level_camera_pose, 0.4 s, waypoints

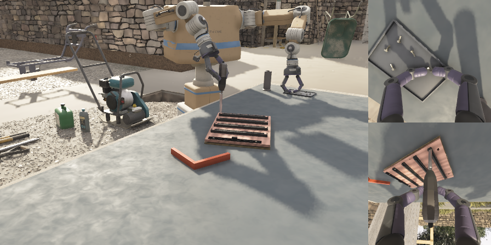R 146 258 1302, 41 82 -40, 71 -1 71, 22, tips 0 -18 145, 0 21 146. L 577 435 1736, 3 98 -20, -99 0 -13, 9, tips 0 13 130, 0 -13 130. Base. Camera 1196, 0 33 95, 100 0 0
R536564575541582460571499571022t500500500i500500500 L644609684503598480401500487009t500500500i500500500 B500500500

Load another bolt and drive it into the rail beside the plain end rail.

R536564575542581460570500571008t500532482i500455473 L644609684503598480401500487001t500496501i500504501 B500501500
